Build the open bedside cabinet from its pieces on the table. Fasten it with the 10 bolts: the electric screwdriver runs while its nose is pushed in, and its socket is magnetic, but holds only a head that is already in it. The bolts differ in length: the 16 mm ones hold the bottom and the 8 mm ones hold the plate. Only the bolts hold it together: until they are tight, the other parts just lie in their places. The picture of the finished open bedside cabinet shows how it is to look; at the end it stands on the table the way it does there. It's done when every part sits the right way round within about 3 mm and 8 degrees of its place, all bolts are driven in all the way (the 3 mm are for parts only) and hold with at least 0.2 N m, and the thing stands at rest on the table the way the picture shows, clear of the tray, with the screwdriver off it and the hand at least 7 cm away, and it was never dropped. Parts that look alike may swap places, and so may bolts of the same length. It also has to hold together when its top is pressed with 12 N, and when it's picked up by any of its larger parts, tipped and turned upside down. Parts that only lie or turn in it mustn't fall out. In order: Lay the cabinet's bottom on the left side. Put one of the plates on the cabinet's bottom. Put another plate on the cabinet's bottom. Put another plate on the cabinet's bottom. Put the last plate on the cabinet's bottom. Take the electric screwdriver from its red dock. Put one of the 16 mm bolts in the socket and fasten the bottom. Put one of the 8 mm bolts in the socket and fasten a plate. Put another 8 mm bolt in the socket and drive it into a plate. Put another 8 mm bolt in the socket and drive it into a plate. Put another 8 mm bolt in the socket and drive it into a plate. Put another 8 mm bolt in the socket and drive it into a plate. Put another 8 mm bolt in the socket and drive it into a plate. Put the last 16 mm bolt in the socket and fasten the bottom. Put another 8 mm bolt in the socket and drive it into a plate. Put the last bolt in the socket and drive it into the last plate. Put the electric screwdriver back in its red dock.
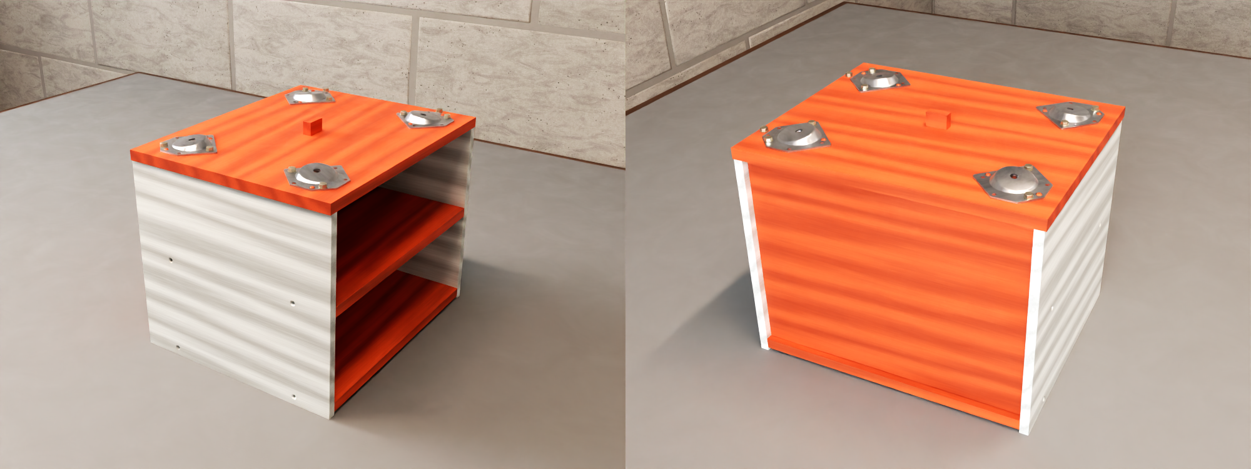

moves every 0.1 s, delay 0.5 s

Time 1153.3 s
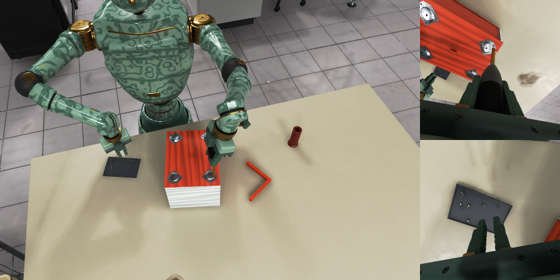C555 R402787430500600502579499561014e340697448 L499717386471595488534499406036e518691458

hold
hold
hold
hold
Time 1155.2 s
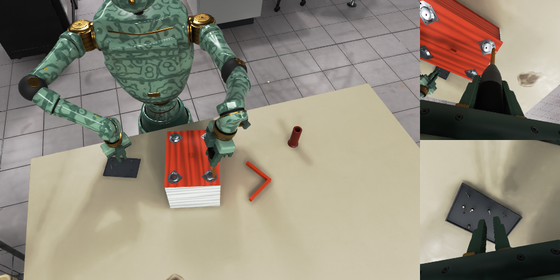C555 R400792430499600501576500565014e341699448 L499717386471595488534499406036e518691458

hold
hold
hold
hold
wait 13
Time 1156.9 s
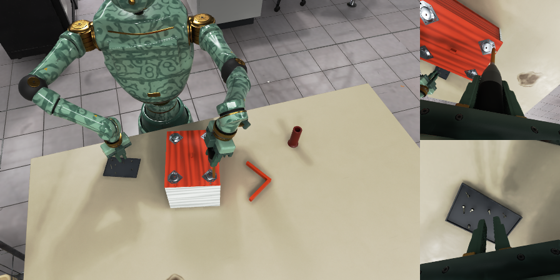C555 R400792430499600501576500565014e341699448 L499717386471595488534499406036e518691458

hold
hold
hold
hold
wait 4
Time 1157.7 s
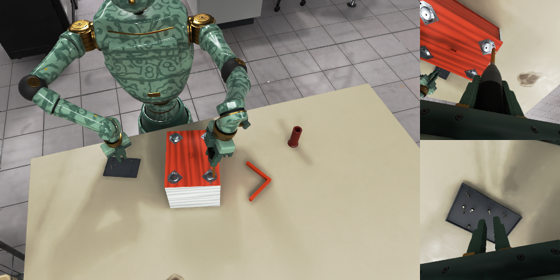C555 R400792430499600501576500565014e341699448 L499717386471595488534499406036e518691458

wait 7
R499500500500500500496
R500506500 L501502502
R501515500500502500500 L501508502
R502520499 L501509501
R501518498 L501504501
R500513499
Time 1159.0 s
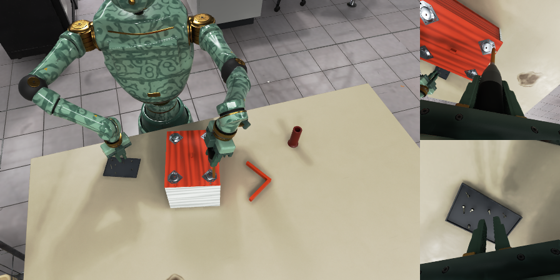C555 R400792430499600501576500565010e341699448 L499717386471595488534499406036e518691458

R500510500
R500506500
R500502500
hold
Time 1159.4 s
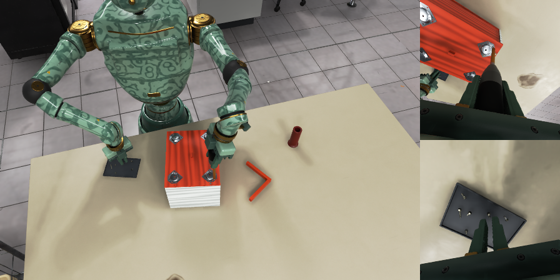C555 R401800429498600501577500563010e343704447 L500720386471595488534499406036e520693458

hold
hold
hold
hold
